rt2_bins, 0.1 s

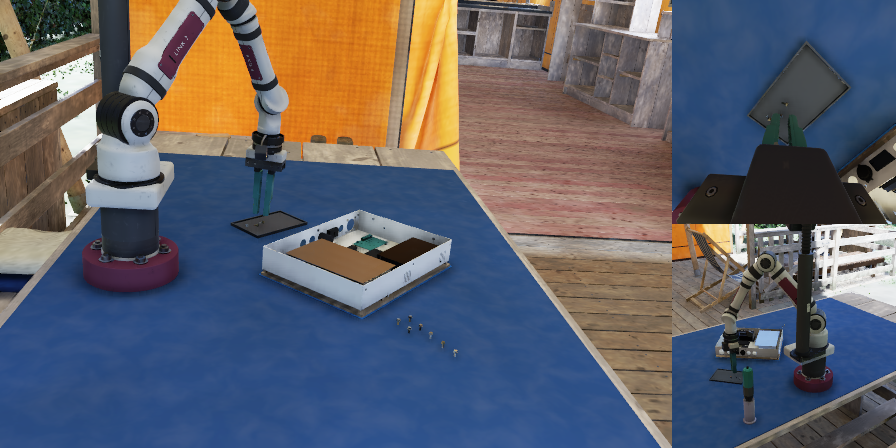R 225 265 44, -5 1 -100, 98 -21 -5, 12. Camera 283 -1167 557, 7 93 -35, 100 -5 8

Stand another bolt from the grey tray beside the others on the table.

0 128 127 128 129 129 149 217
